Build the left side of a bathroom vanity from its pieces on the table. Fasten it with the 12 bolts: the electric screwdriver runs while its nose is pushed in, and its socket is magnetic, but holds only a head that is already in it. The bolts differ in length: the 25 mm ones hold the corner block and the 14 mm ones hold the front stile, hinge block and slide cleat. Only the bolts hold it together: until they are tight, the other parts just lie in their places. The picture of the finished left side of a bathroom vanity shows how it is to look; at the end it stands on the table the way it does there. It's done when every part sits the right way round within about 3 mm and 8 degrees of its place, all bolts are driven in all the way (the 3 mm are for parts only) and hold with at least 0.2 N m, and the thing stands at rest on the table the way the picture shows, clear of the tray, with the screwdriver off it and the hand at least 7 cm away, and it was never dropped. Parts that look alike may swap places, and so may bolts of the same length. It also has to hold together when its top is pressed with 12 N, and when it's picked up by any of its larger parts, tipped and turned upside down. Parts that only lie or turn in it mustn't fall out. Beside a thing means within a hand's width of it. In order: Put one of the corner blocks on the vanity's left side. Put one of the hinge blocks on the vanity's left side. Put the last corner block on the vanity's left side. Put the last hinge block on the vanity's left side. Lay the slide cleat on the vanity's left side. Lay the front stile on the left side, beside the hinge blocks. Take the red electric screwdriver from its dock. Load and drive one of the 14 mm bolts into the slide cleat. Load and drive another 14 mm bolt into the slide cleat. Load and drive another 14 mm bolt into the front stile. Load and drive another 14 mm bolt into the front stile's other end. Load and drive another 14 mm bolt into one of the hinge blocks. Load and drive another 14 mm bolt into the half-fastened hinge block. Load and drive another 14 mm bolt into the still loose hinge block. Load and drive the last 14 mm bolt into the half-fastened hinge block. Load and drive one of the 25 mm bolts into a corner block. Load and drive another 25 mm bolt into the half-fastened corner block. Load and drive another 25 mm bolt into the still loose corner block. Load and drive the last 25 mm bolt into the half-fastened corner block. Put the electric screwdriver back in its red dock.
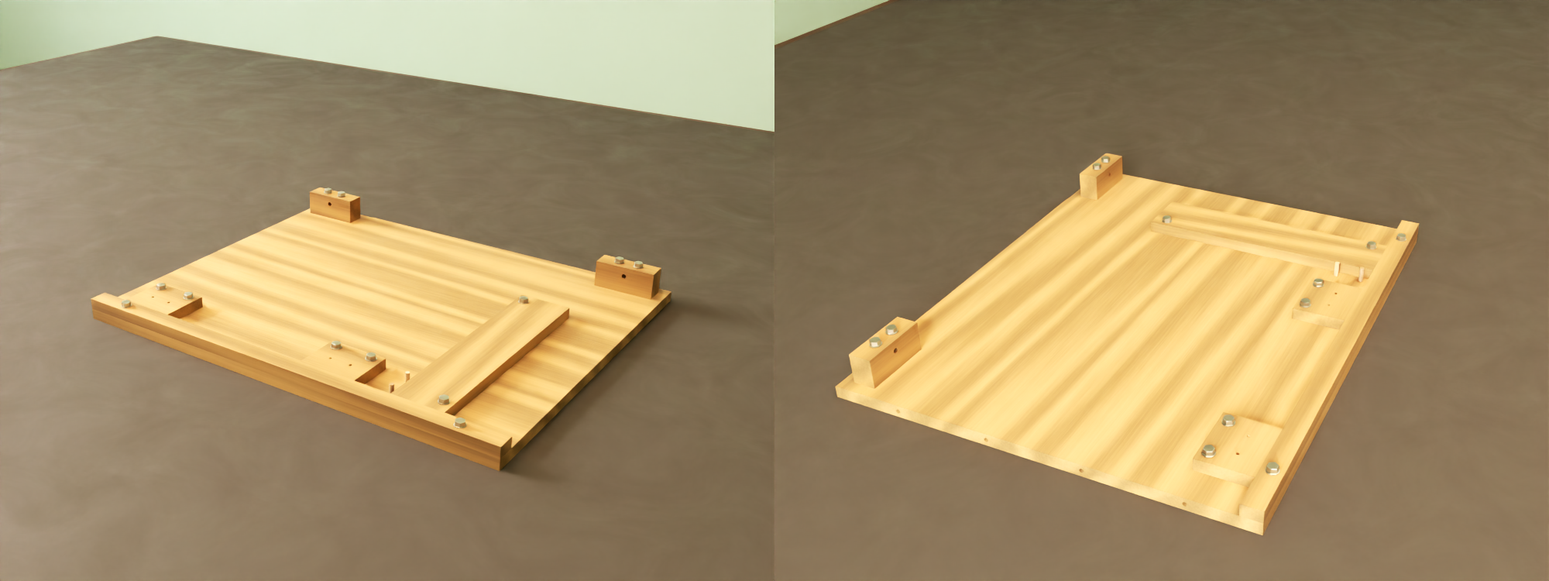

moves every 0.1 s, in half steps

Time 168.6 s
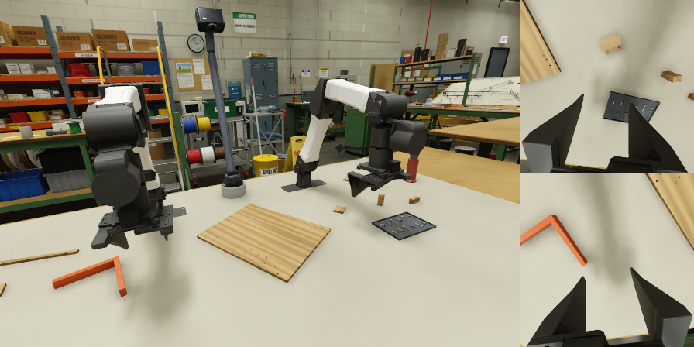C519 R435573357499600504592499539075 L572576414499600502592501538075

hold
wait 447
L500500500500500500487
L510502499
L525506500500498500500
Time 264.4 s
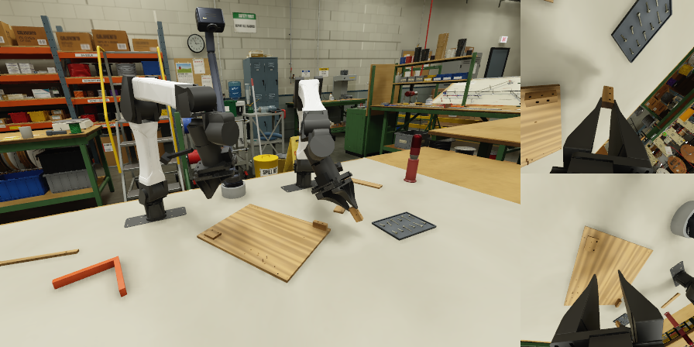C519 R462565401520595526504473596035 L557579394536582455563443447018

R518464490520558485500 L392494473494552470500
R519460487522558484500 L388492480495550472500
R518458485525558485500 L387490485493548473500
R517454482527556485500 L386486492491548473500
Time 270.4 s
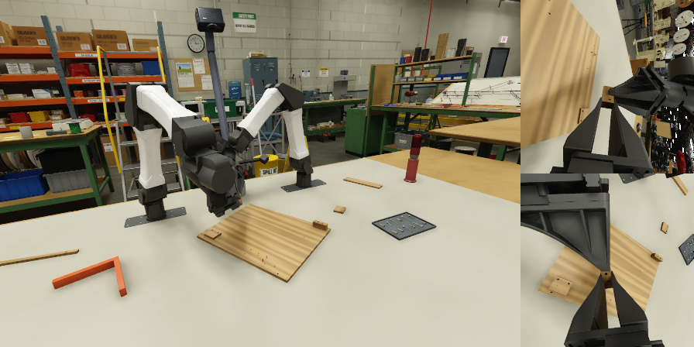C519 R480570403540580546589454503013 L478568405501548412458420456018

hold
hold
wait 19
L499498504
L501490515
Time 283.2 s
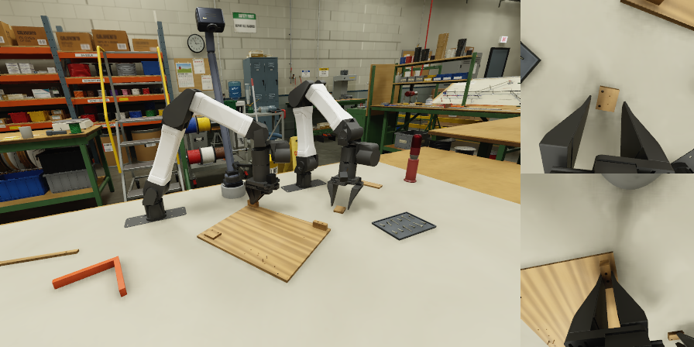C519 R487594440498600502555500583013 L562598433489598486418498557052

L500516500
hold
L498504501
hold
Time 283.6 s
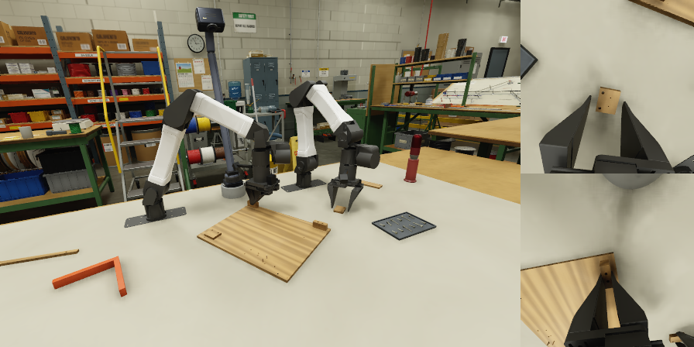C519 R487594440497600502555500583013 L562599432489598486418498557052

L498502501501500502460
L498502501500500500460
L500502500500500500460
L501502502501500502490
L500502500501500502490
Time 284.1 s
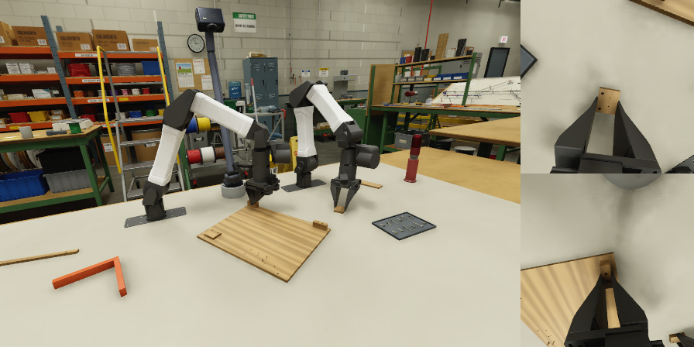C519 R487594440497600502555500583013 L562599432488598486418498557031

L498502501500500500490
L500502500500500500500
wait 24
R502502499
R504500505
R503498503
R503500503
R503504501
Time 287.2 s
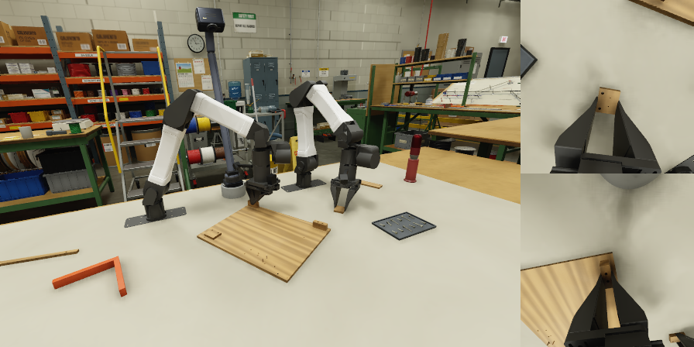C519 R488594440497600502555500583013 L562599432488598486418498557031

R502506499
R500506500
R501508502
R498508501
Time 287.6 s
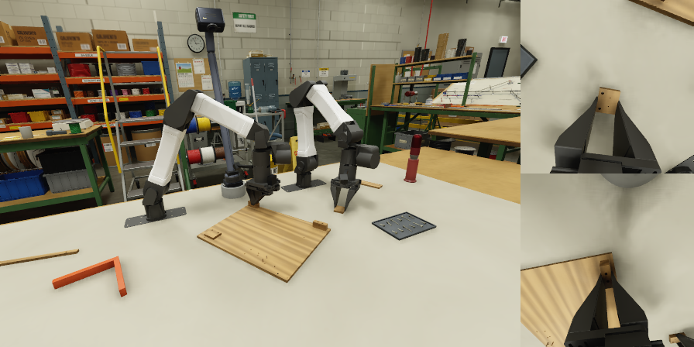C519 R488594440498600502555500583013 L562599432488598486418498557031

R498508501
R498512501
R498514501499498503500
R497518499
R497524497497498503500
hold
R497524497
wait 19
R497522497
R494512496499500503500
R491508497499500504500
R487506500500498506500
R484506501501498508500
R482506502501498508500
R482504502501500508500
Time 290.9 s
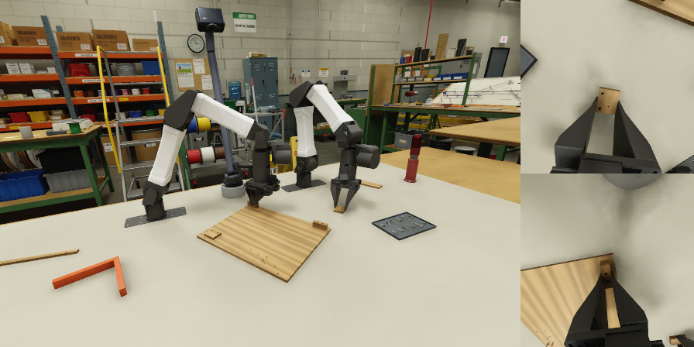C519 R487594440496600502555500584013 L562599432488598486418498557031

R481506500501500510500
R478506499
R475504502
R478506503
R484510501501500508500
R489512497500500506500
R495518497499500504500
R497520497499500503500
R495518497
hold
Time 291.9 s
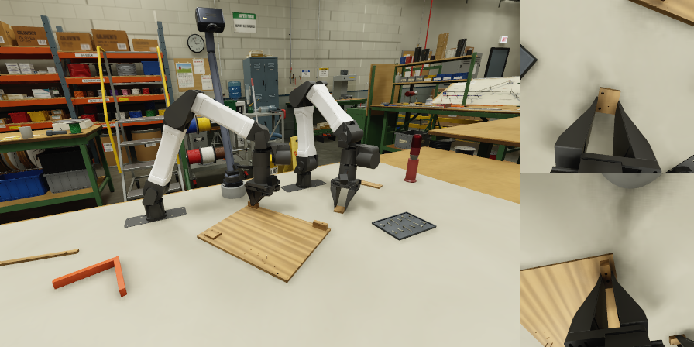C519 R488595440497600502555500583013 L562599432488598486418498557031

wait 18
R497514497499500503500
R499506496498500501500
R499502498498500501514
R501502496500500500513
hold
hold
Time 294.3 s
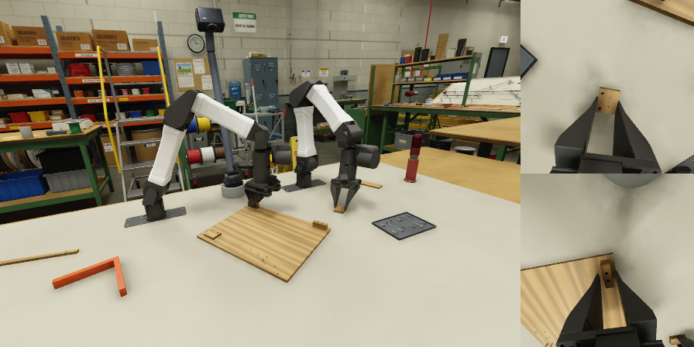C519 R488595440497600502555500583026 L562599432488598486418498557031

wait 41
R500498500 L500500500
R501490497499502498500 L500490500
R504480492 L499478498500504500500
R504468494501500497500 L498468494499510498500
R503460491 L494462489496518495500
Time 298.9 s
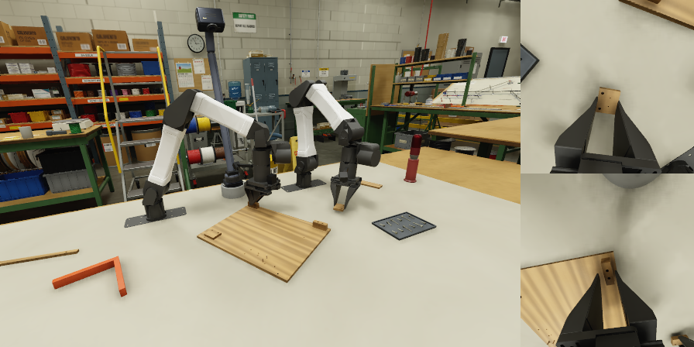C519 R487593439497600502556500583026 L561597433488598487418498558031

R501456477499502496500 L489466485497532492500
R499458458498506494500 L484472482497544492500
R493464435497510492500 L482478479497554491500
R486470414497514492500 L480484477497558491500
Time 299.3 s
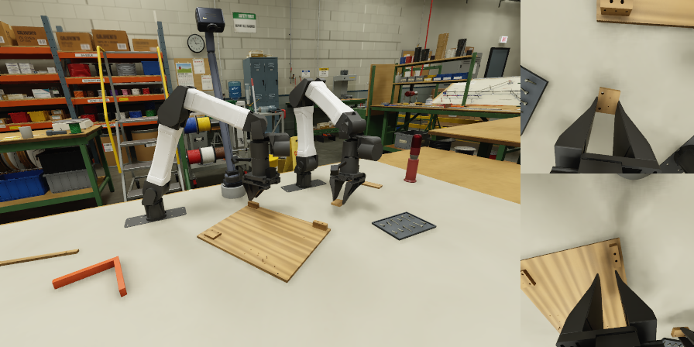C519 R487586432500600502558499581026 L559590429489599488437503577031

R479472399497516491500 L478486478496562489500
R473474393497516491500 L478488478496562489500
R463474394495516491500 L480488479496562489500
R456474394495516491500 L481490481497562491500
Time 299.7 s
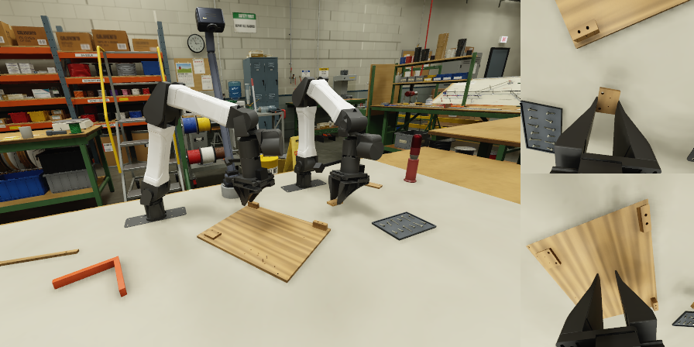C519 R484581415506600500566496575026 L555588425491599489468508594031

R449474397493516492500 L481490481497564491500
R443476399493516492500 L481492481497564491500
R439476405494516494500 L481492481497564491500
R434476408492516494500 L482492483497562491500
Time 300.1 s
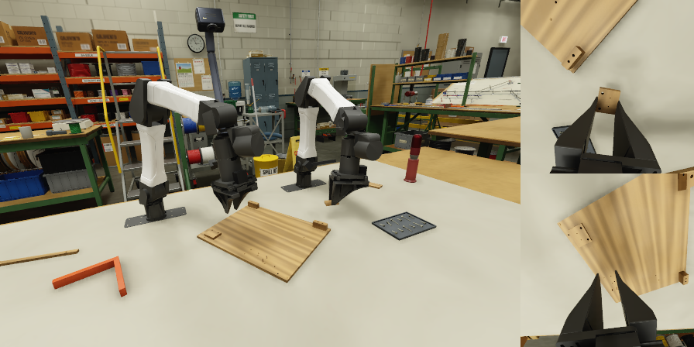C519 R473576393511599494574496567026 L551587421493599490515511598031

R427478415492518494500 L482492483497562491500
R419480422490518495500 L484494482497562491500
R411480429490518495500 L483496480498562488500
R406480434490516495500 L482496479498562488500
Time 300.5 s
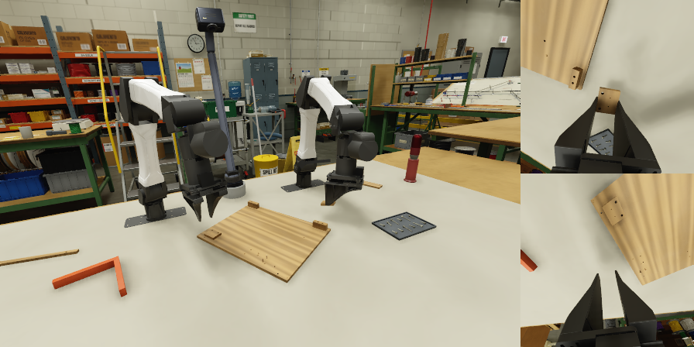C519 R461573379513598487581497559026 L548585419495599490549512587031

R401478438489518497500 L482494479499564490500
R401476444489518499500 L484494478499564490500
R408480457489516499500 L484496476499564490500
R419484466491514499500 L483496474499562490500
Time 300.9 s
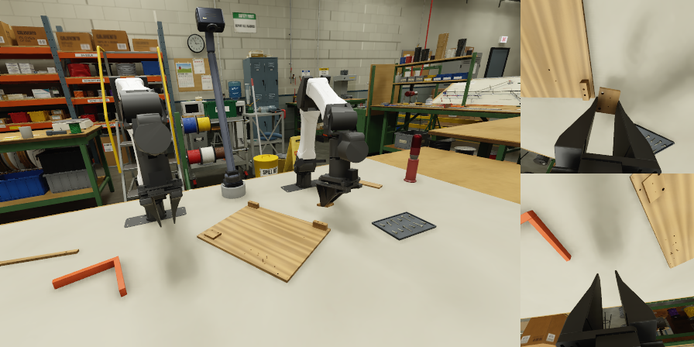C519 R441569366512597477588500547026 L544584414498599490583507555031

R436490479494510500500 L482496472499562490500
R457492485496506499500 L482496472499562490500
R477496493 L480496473499564490500
L478496472499564490500
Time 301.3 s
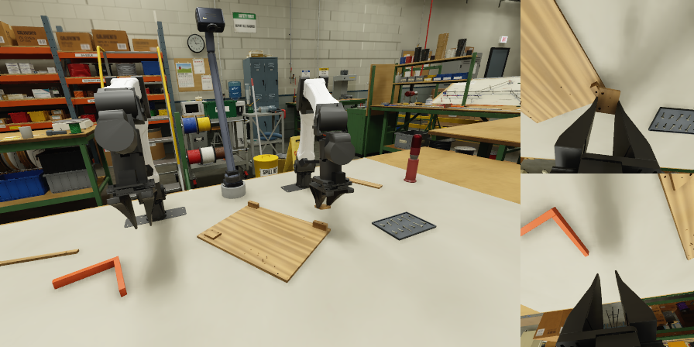C519 R432567363511596474590501543026 L541584409500599489598503522031

R498500501500500500500 L477496470499562490500
L477498468499562490500
L474498466499562490500
R498498501 L472498467498562488500
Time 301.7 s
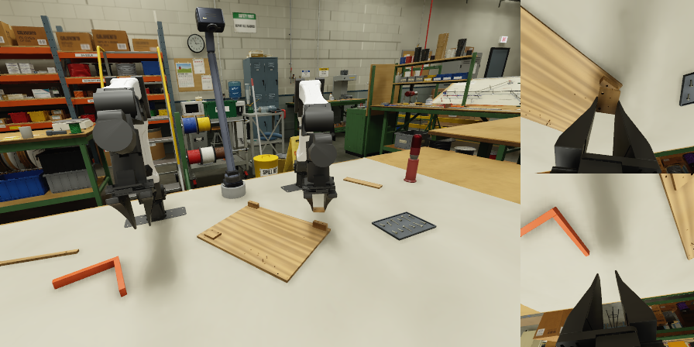C519 R432567363511596474590501543026 L537583403501599488598497481031

L468496466498564488500
L465494465500564487500
L463494464501562489500
L461494465501562489500
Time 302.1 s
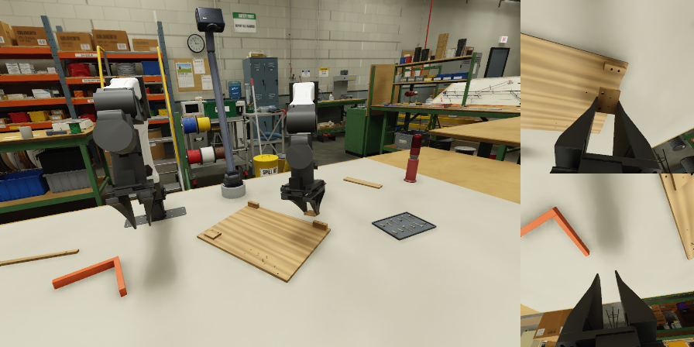C519 R432567363511596474590501543026 L531582397503599486581489443031

L459494465498562488500
L455494467498562488500
L451496468500562487500
L447498467500564487500
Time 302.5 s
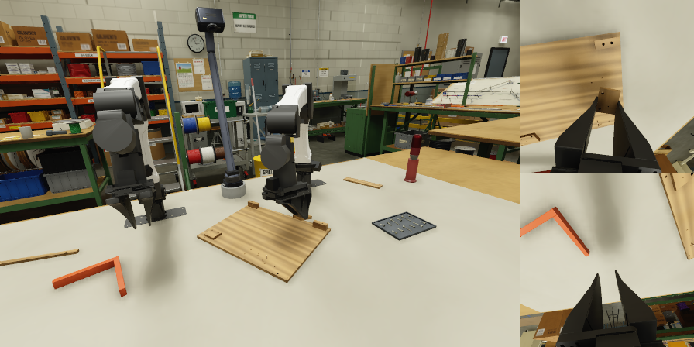C519 R432567363511596474590501543026 L521581390504599483547484413031

L443498468499564485500
L440496472499564485500
L437494475497562486500
L435494475498562488500
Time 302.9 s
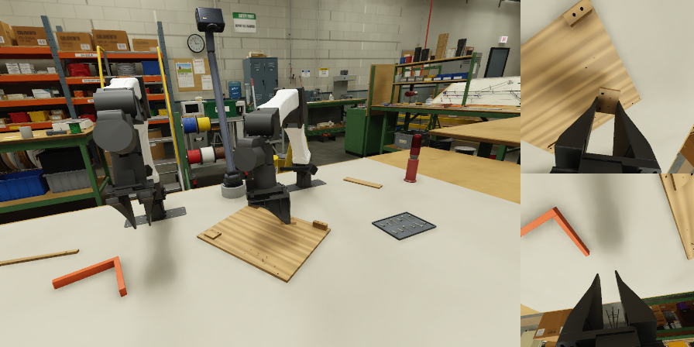C519 R432567363511596474590501543026 L510580384504598481506480402031

L432496479500562487500
L427500478499562485500
L425502483499562485500
L428506486499560485500
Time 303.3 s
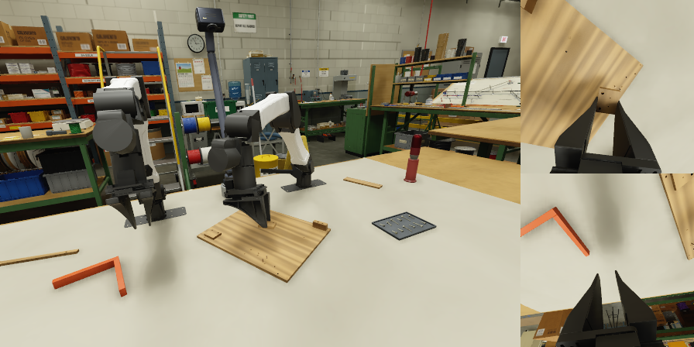C519 R432567363511596474590501543026 L497579380504598478465481408031

L439518487506552485500
L456536487509542484500
L477556489516528486500
L497566492521514487500
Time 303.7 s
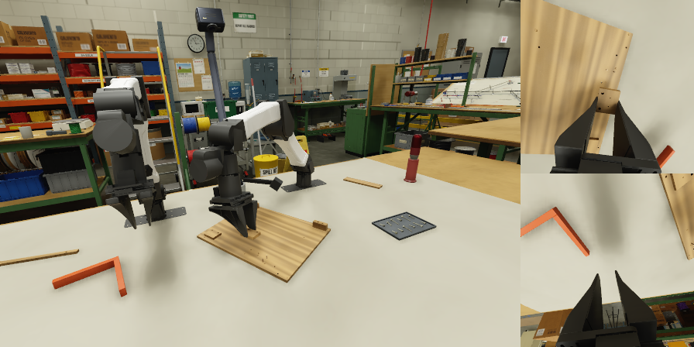C519 R432567363511596474590501543026 L488584378506598481441488420031

L501558497518506490500
L504544501513502494500
L506522500
L504510499504500499500
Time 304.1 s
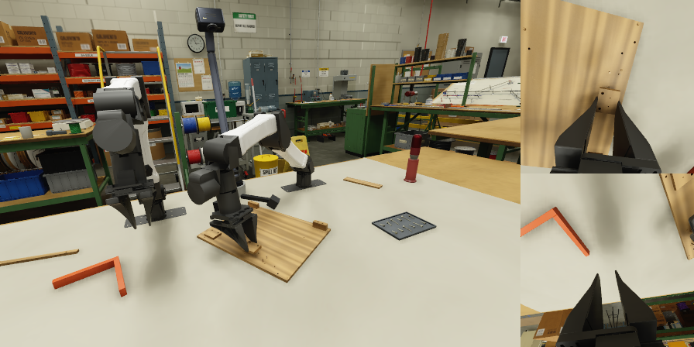C519 R432567363511596474590501543026 L488594377511599491437500422031

hold
hold
L504504499
hold
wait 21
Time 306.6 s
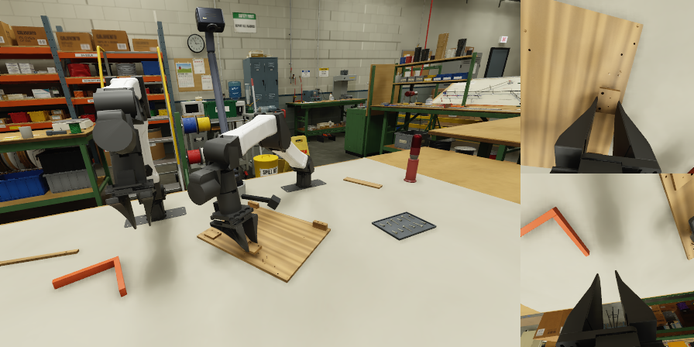C519 R432567363511596474590501543026 L489593377511599491437500422031

L500506500501502502500
L501506497499502504500
L501506497500502506500
L501502497499502504500
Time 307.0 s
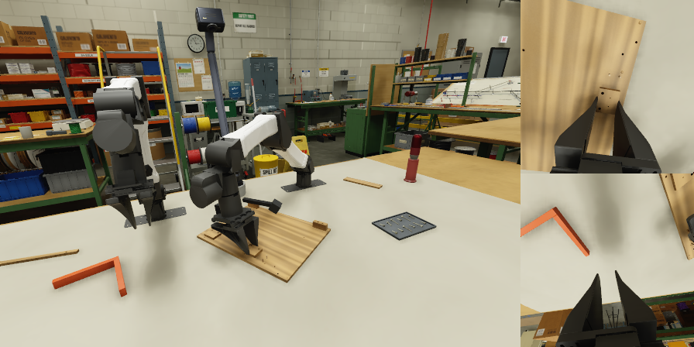C519 R432567363511596474590501543026 L489595377509599492437499423031

L499496496
hold
hold
L497490497
hold
L501490496
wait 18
L496492499
L490490501495500504500
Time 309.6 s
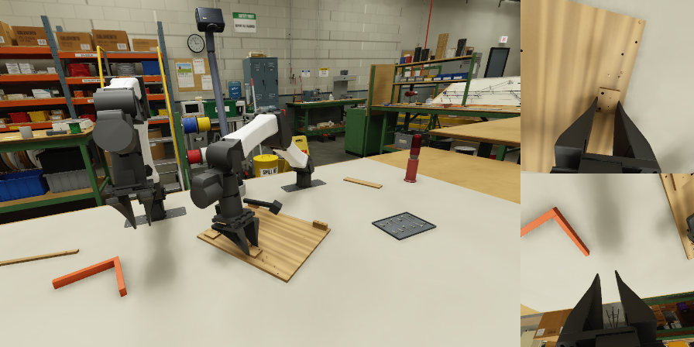C519 R432567363511596474590501543026 L488596377509599491436499423031

L492490501
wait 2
L496496501
L496498499
hold
L494498502
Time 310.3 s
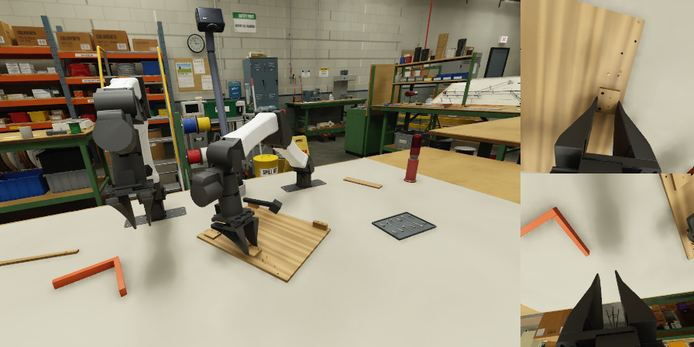C519 R432567363511596474590501543026 L488595377508599490437497423031

L494500502
L495506504501500502500
L496512508504500501500
L497518509506500500500
L498526513509500501500
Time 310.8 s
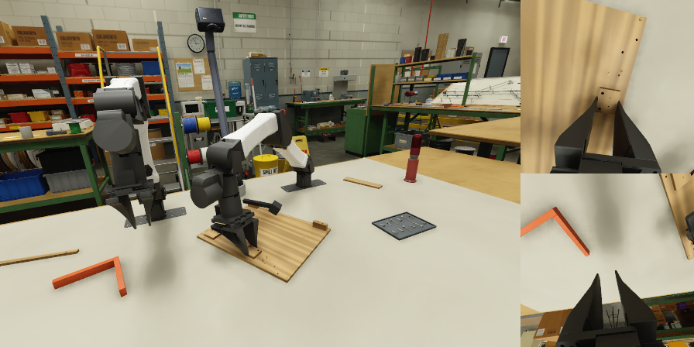C519 R432567363511596474590501543026 L488597377508599490436498423031

L497530516
hold
L499530515510500499500
hold
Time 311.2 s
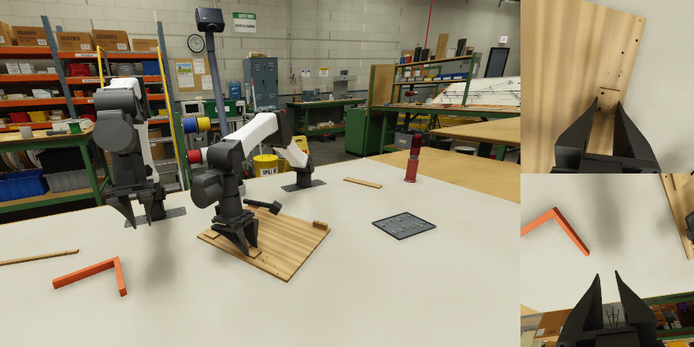C519 R432567363511596474590501543026 L488597377508599490436497423031

hold
L497528516
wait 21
L497528516
L499516509506500500500
L500504500501500502515
L497502499501500502513
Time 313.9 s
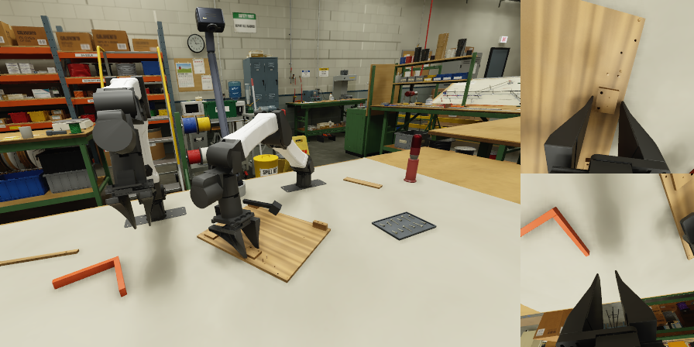C519 R432567363511596474590501543026 L488596376508599489436497423044

hold
hold
hold
L499502503
hold
hold
hold
L499502503
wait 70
L499500503
L502490499500500500500
L505482496498500501500
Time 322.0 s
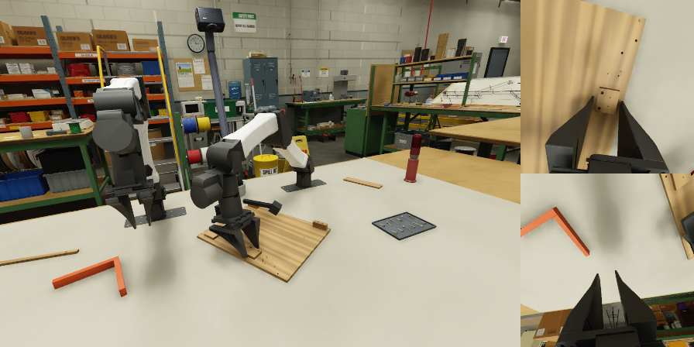C519 R431567363511596474590501543026 L488596377508599490437497423044

L505474496500498500500
L508468497500496500500
L523458492499492503500
L542458488499486504512
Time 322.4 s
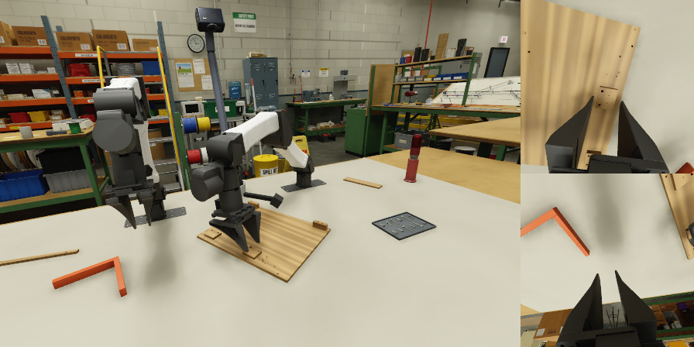C519 R432567363511596474590501543026 L490591376508599490438497421044

L571466485499476504500
L591474482497468505500
L604480484497462505500
L610482489497460505500
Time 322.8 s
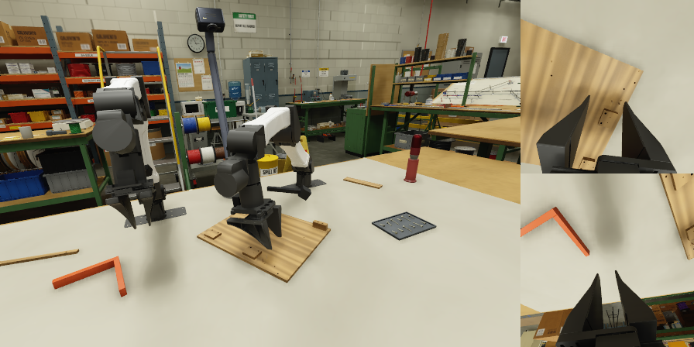C519 R431567363511596474590501543026 L506587373508599491454495411056

L614486494497460505500
L618490501497460505500
L621490504497460505500
L621488508500460506500
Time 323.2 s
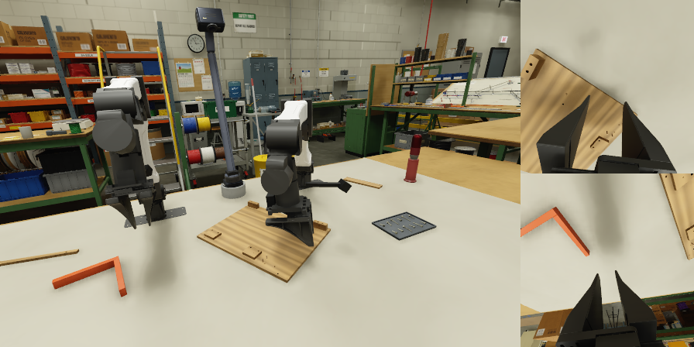C519 R431567363511596474590501543026 L529585372508599492479493402056

L618486518498458507500
L614486525497458505500
L611490537497458505500
L608492540497458505500
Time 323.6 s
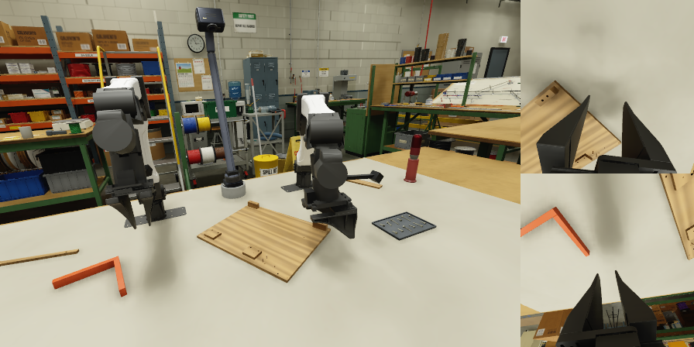C519 R431567363511596474590501543026 L551584377507600493507492401056

L605494549497456505500
L604494552497456505500
L602494559497456505500
L601494563496456506500
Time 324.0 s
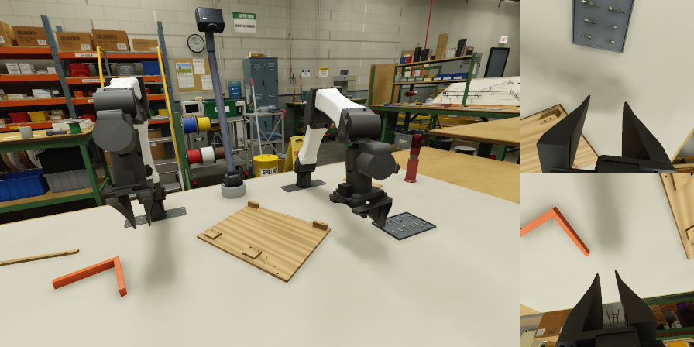C519 R431567363511596474590501543026 L571583386506600494535492407056

L597496571496454506500
L592496575496454506500
L583498578497454503500
L578498583497452503500
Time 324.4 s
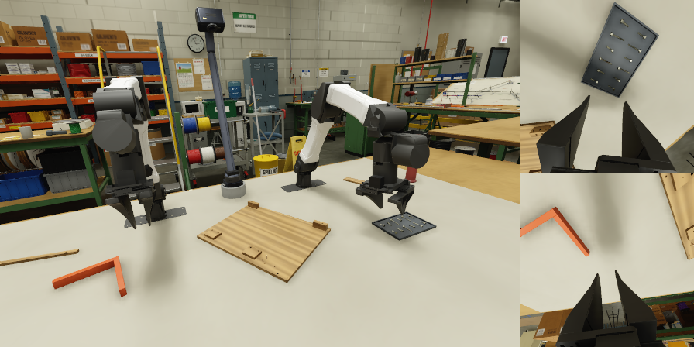C519 R432567363511596474590501543026 L589583400505600493561491421056

L574498589496452506500
L569498593496452506500
L563498601495450504500
L556500606495450504500
